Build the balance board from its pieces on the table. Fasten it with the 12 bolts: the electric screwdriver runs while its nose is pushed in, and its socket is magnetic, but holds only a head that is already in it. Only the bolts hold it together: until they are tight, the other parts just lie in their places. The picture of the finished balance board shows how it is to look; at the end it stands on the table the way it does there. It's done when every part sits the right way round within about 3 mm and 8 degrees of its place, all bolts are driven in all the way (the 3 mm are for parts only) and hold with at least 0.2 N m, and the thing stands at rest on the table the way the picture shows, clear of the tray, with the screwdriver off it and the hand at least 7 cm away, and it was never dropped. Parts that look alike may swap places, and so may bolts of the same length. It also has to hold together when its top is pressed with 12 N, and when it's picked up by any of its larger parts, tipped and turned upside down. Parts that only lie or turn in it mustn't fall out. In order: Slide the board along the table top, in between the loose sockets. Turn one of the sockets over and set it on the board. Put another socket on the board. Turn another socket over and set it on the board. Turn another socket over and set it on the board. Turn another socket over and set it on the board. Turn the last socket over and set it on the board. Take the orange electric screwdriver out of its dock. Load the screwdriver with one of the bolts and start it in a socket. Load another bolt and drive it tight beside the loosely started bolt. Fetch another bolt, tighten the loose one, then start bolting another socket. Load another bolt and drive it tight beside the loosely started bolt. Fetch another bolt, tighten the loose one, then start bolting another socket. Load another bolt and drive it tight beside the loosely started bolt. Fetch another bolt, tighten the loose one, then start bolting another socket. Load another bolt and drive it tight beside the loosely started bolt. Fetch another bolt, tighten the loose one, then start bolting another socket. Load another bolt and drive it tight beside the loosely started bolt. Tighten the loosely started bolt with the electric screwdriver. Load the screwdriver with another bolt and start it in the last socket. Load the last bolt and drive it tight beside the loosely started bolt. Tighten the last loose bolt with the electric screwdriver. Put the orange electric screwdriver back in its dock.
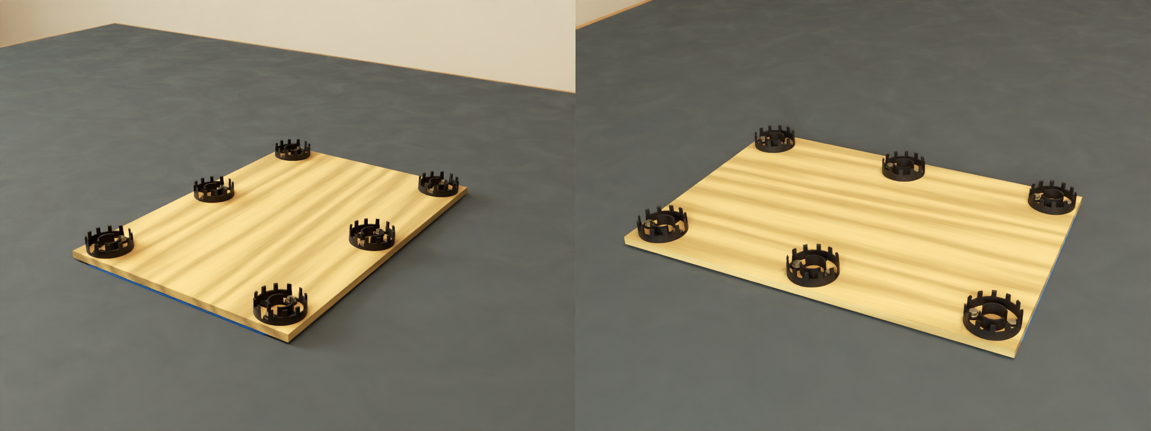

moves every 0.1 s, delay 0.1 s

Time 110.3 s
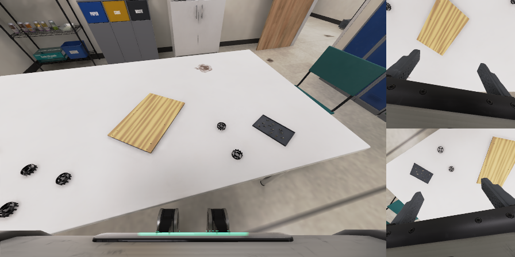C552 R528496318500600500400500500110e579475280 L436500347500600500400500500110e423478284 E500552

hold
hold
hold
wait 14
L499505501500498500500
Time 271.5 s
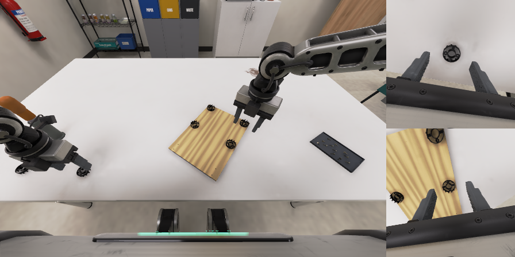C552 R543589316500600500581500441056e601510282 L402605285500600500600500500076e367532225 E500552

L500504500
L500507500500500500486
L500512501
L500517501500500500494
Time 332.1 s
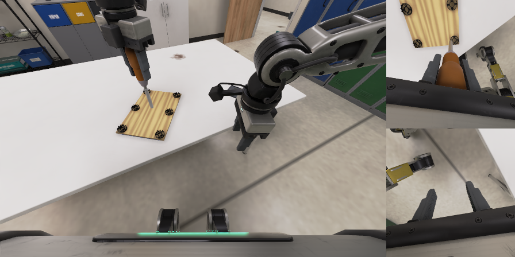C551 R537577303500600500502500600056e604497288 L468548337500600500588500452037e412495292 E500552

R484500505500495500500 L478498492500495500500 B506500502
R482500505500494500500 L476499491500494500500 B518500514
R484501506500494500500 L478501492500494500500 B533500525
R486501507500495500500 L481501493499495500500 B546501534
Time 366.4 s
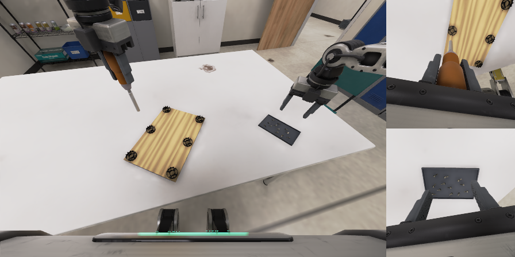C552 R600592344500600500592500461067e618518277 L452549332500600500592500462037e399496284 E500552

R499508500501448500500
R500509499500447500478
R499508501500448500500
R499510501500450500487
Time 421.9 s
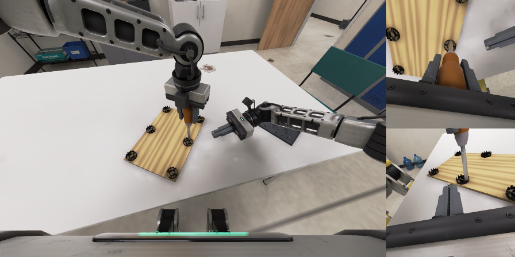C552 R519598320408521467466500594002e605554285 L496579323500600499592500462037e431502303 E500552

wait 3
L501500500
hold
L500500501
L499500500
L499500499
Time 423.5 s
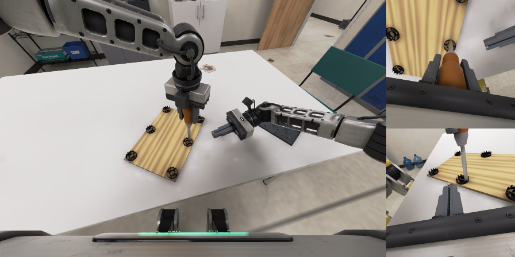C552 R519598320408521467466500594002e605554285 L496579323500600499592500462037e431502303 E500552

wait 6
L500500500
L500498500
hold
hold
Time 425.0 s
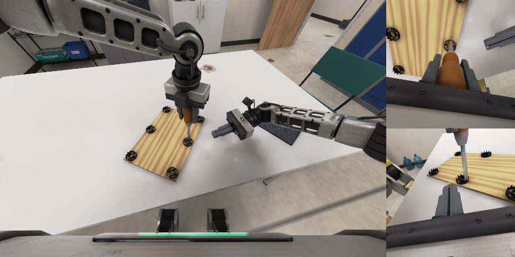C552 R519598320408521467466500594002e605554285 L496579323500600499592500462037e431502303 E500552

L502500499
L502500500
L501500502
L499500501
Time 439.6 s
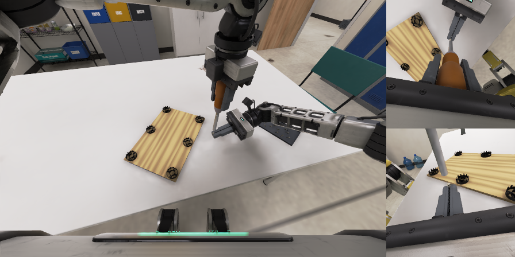C552 R519598320408521467466500594002e605554285 L518560320499600499550499413037e449499303 E500552

L500507500
L500506501
L499505501
L500504501
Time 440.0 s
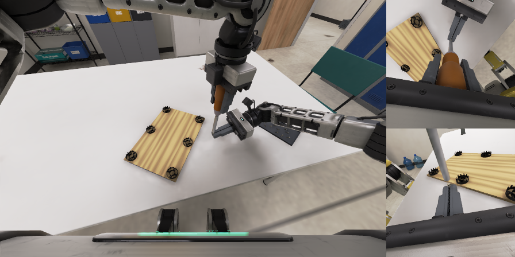C552 R519598320408521467466500594002e605554285 L518563320498600499549500413037e450500304 E500552

L500502501
L500501500
L500501500
hold
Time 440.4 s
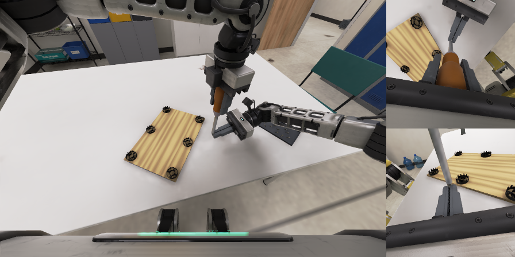C552 R519598320408521467466500594002e605554285 L518565321498600499549500413037e450501304 E500552

L501500499500498500500
L501500499500496500500
L500500500500495500500e500497498
L499500501500494499500
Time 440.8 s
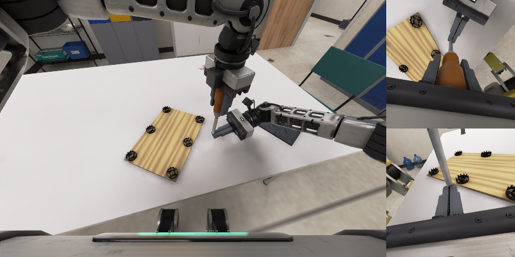C552 R519598320408522467466500594002e605554285 L519565320498600499551500414037e450501304 E500552

L499500501500493500500
L499500500500493500500
L500500499500493500500
L500500499500493500500
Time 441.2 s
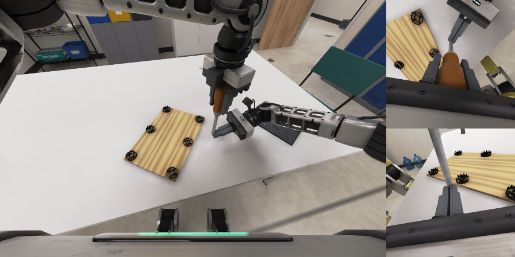C552 R519598320408522467466500594002e605554285 L518565321499600499560500420037e450499303 E500552

L500500499500494500500
L500501499500494500500
L500501500500493500500
L500500500500494500500
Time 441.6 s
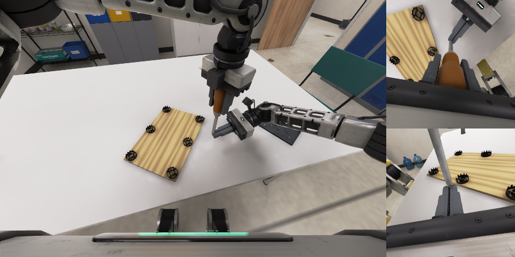C552 R519598320408522467466500594002e605554285 L518565320499600499568500426037e450499303 E500552

L500500499500499500500
L500501499500503500500
L500501500500504500500
hold
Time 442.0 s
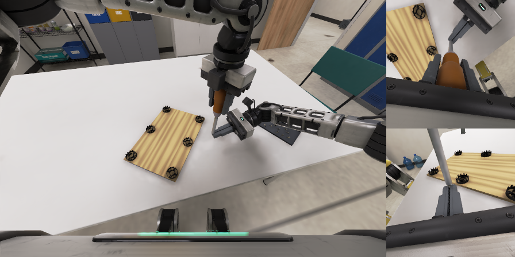C552 R519598320408522467466500594002e605554285 L518565320499600499569500428037e450499303 E500552

hold
L500500499
hold
R500498500
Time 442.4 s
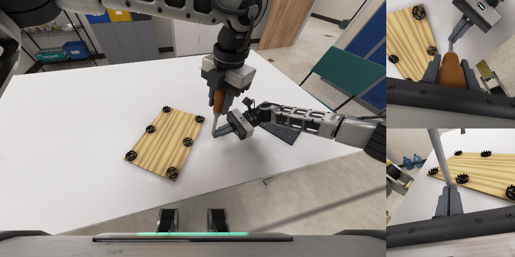C552 R519598320408522467466500594002e605554285 L518565320499600499568500427037e450499303 E500552

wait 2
R500499500 L500501500
hold
L500501500500499500500
L500500500500493500500
L500499500500487500500
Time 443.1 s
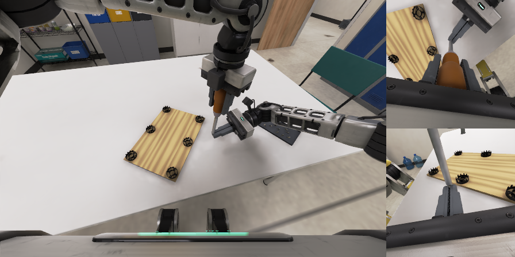C552 R519598320408522467466500594002e605554285 L518565320499600499569500427037e450499303 E500552

L500499500500487500500
L500499500500491500500
L501500500
L501500501500502500500
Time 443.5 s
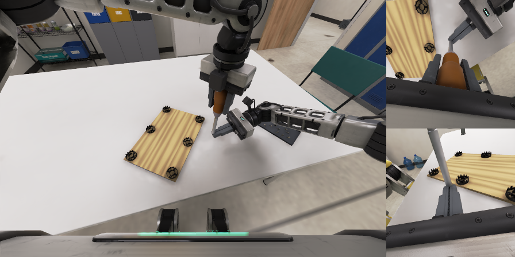C552 R518597320408521467466500594001e605554285 L518565320499600499580500440037e450498303 E500552

L500500501500505500500
L499499501500507500500
L499499500500507500500
L500499499501507500500
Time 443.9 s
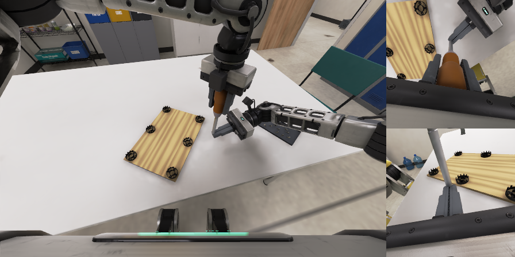C552 R519598320408521467466500594001e605554285 L518565320499600499576500435037e450499303 E500552

L500499500501507500500
L501499501500506500500
L500499501500506500500
L500499500501507500500
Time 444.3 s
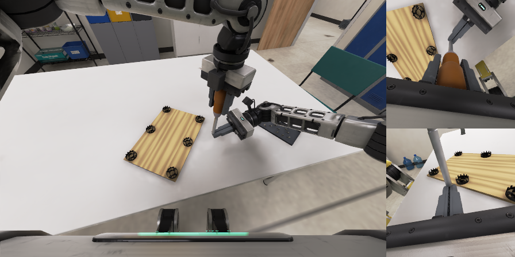C552 R519598320408521467466500594002e605554285 L518565320499600499569500428037e450499303 E500552

L500499500501507500500
L500499500500507500500
L500499500500507500500
L500499500501507500500
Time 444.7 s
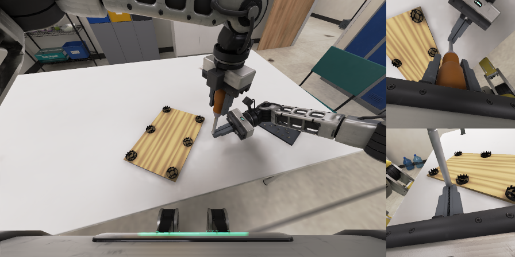C552 R519598320408521467466500594002e605554285 L518565320499600499561500421037e450500304 E500552

L500499501501507500500
L500499501500505500500
L500499500500500500500
L500499500501497500500
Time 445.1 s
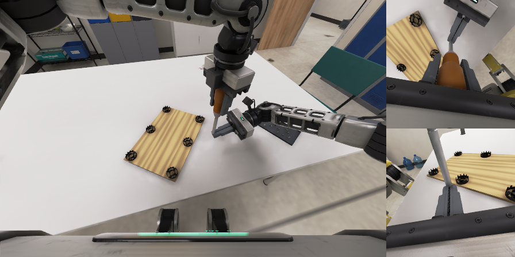C552 R519598320408521467466500594002e605554285 L518565320499600499553500415037e450500304 E500552

L500499500501497500500
hold
hold
hold
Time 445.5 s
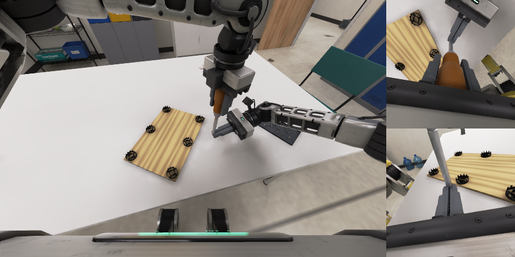C552 R519598320408521467466500594002e605554285 L518565320499600499556500417037e450500304 E500552

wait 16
R500500500500500500514
R500500500500500500507
hold
hold
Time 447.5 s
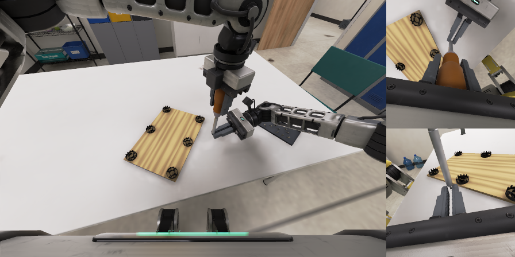C552 R519598320408521467466500594007e605554285 L518565320499600500556500417037e450500304 E500552

L499498499
R501500500 L499496499
R505499501 L496495499500497500500
R510498503500500498500 L490496499500493500500
R517496505500500494500 L482498497500489500500e484492497
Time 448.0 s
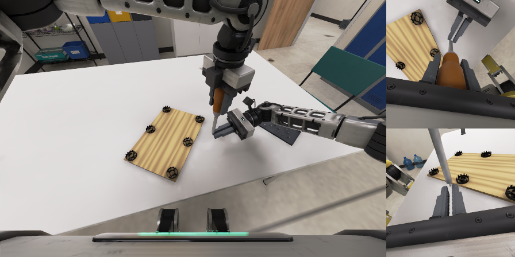C552 R520597321408522467466501594007e606553284 L517564320499600500559500419037e447499303 E500552

R525493506500501489500 L473502497499483500500
R533490506500502485500 L468507496499478500500
R540489507500503480500e518468492 L466513496500476500500
R545491507499504476500 L468517496500477500500
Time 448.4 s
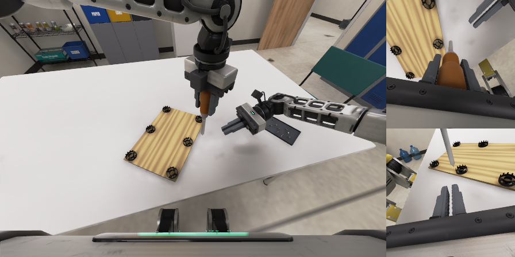C552 R530595323412535468468505595007e611547282 L507565319499600499576500435037e439497302 E500552

R548493508500505475500 L473516497500482500500
R549495509501505475500 L481513497500488501500
R551498509501506475500 L490508498500493501500
R552500510502507475500 L497504499500497500500
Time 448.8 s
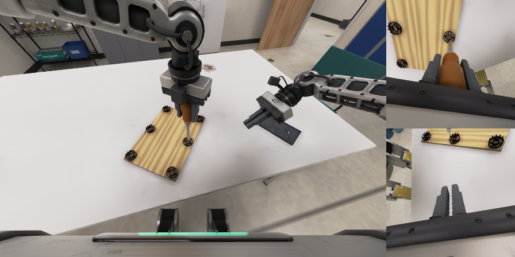C552 R554591327432569476481516597007e619531276 L495572317499600499592500460037e428497300 E500552

R551502510503507476500e506482491 L499502499
R551504509503508476500 L499501499
R551506509504508476500 L499501500
R551509508504509476500
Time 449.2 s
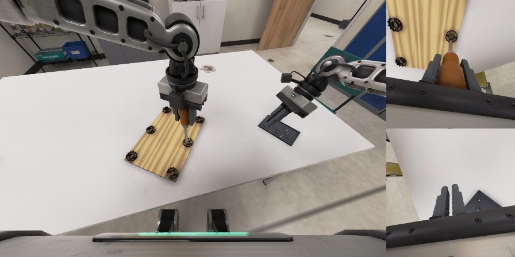C552 R578594330459590486499515599007e622527270 L495576314499600499592500462037e429499298 E500552

R550513509505509477500 L500499500
R546516509506508479500
R538518508505507483500
R528519506504505487500
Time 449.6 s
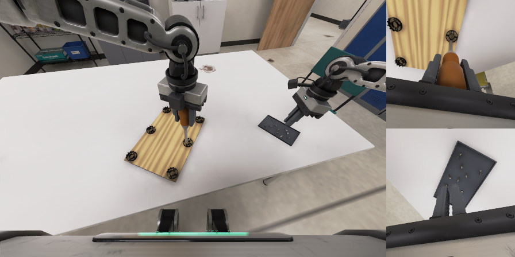C552 R599600334489599497515505599007e624527268 L495576314499600499592500462037e428499298 E500552

R517518504503503492500
R509515502501501496500
R504511501501500498500
R500508500
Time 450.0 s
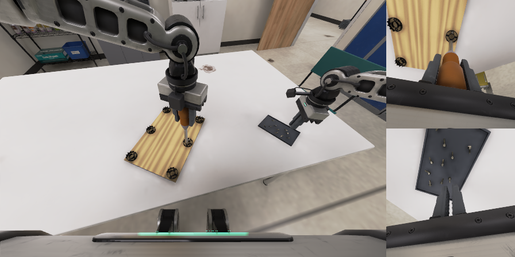C552 R606607335500600500519500598007e623529269 L495576314499600499592500462037e428499298 E500552

hold
hold
hold
hold
hold
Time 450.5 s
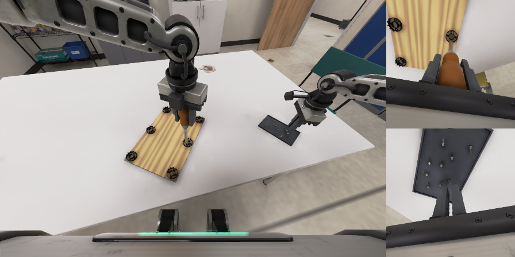C552 R605608335500600501519499598007e623529269 L495576314499600499592500462037e428499298 E500552

hold
hold
hold
hold
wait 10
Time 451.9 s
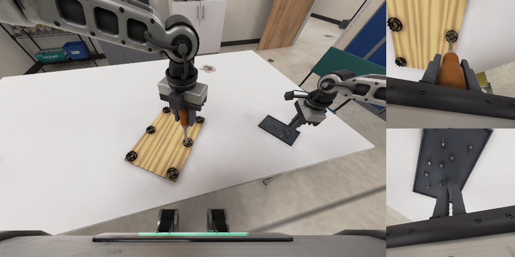C552 R605608335500600501519499598007e623529269 L495576314499600499592500462037e429499298 E500552

hold
hold
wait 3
R500502500 L500501499
R500504500499501500500 L500503498
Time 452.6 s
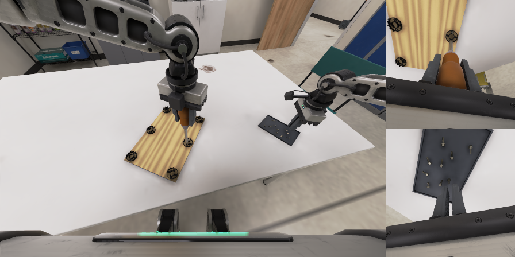C552 R605608335500600501519499598007e623529269 L495576314499600499592500462037e429499298 E500552

R500507500e497498505 L499504498
R500509501 L499505499e500502499
R500508500e498502503 L500504500
R501506499 L500503500e500503499
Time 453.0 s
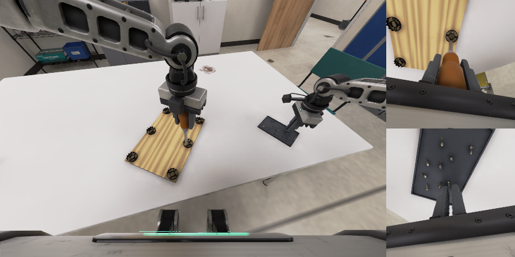C552 R605613335500600500520500598007e622532271 L494580313499600499592500462037e429501298 E500552

R500502501e499498502 L500501500
R500503499 L499502499e499504499
Re499497502 L500500500
hold
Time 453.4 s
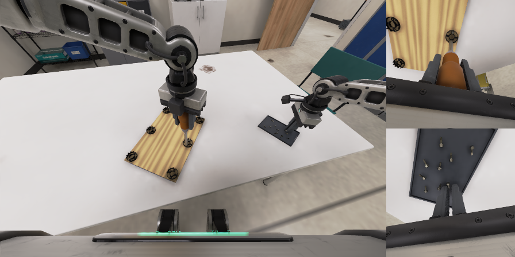C552 R605613335500600500520500598007e622531271 L494580314499600499592500462037e429500298 E500552

R500501501
L500501500
hold
hold
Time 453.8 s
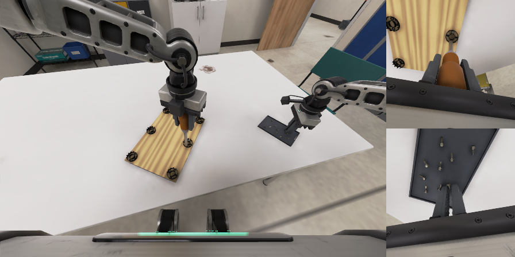C552 R605614335500600500520500598007e622530271 L494580314499600499592500462037e429500299 E500552

L500501500
hold
hold
L500502500
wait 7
R500500500500500500503 L500501500
R500500500500500500503 L500497500
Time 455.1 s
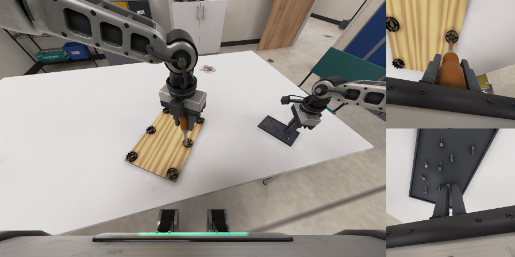C552 R605614335500600500520500598008e622530271 L494581314500600499592500462037e429500299 E500552

R500501500500500500496 L500496500
hold
hold
L501499500
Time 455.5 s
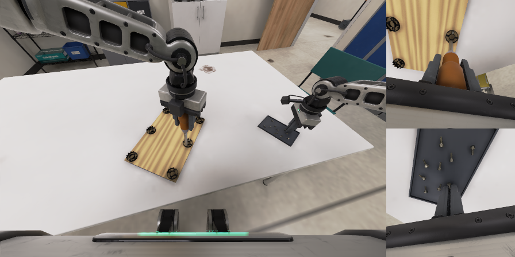C552 R605614335500600500520500598003e622530271 L494580314499600499592500462037e429500298 E500552

L501500500
hold
hold
R500500500500500500495 L500500500
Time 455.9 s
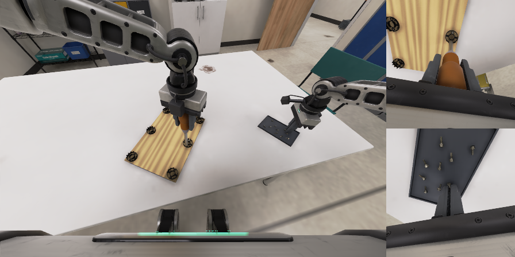C552 R605614335500600500520500598003e622530271 L494580314499600499592500462037e429500299 E500552

hold
hold
hold
hold
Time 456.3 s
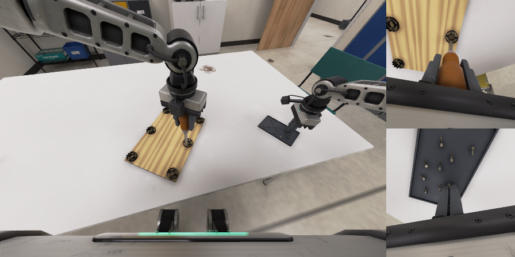C552 R605614335500600500520500598002e622530271 L494581314499600499592500462037e429500299 E500552

hold
L500500500
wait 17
R500498500
R500495500 L500500500
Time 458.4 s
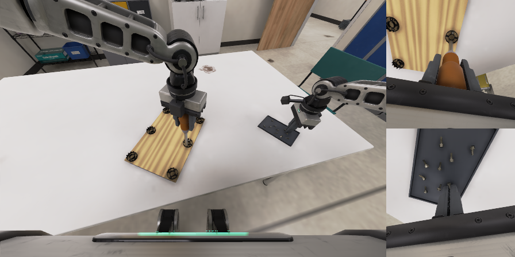C552 R605614335500600500520500598002e622530271 L494581314499600499592500462037e429500299 E500552

R497491500499500501500
R492487499499499503500 L500500500
R483484497497497508500 L500500500
R474481495496495512500 L500501500
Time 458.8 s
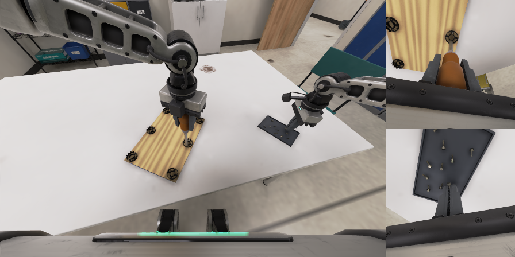C552 R603609335497600499519502598002e622529271 L494581314499600499592500462037e429501299 E500552

R463480493495493516500
R455481491494492520500 L501500499
R450484490494491523500 L501500500
R449487489495491524500 L501500501
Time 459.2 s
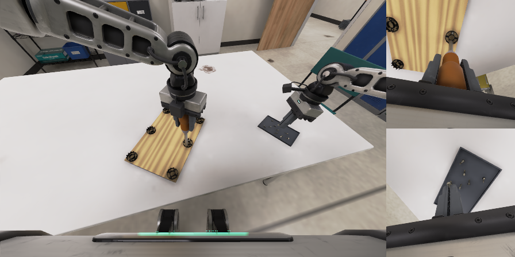C552 R586600332471595489506513599002e622530272 L495581314499600499592500462037e430501299 E500552

R449490489496492524500e496506506 L500500501
R449492490497492524500 L499500500
R449494491498492524500
R449496491498493525500 L499501499
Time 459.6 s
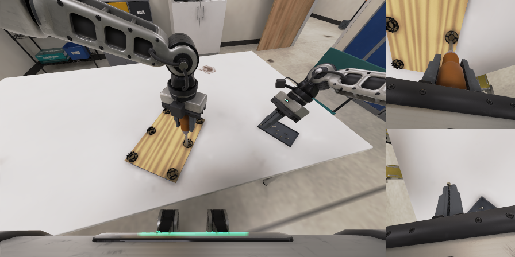C552 R566597327445581479489518598002e620533274 L495582314499600499592500462037e430501299 E500552

R449498491498494525500 L500501499
R450501490499495525500 L501501500
R451504490499495525500e486524511
R452507492500496524500 L500501500
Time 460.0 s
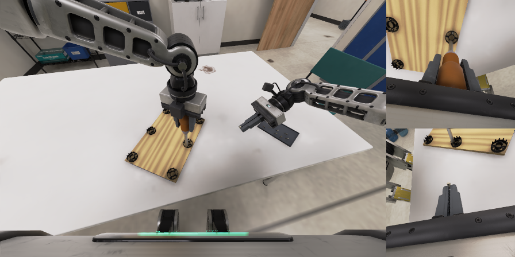C552 R541597322419551469472513595002e614545280 L495582314499600499592500462037e430501299 E500552

R458508493500497521500 L499501500
R465507493500498519500
R474505495501499514500
R483504496501500509500
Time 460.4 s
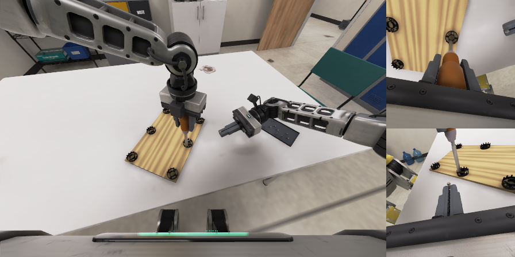C552 R523600319409523465465503593002e606556283 L494582314500600499592500462037e429501299 E500552

R492502498500500504500
R497501499
R500500500500500500500
hold
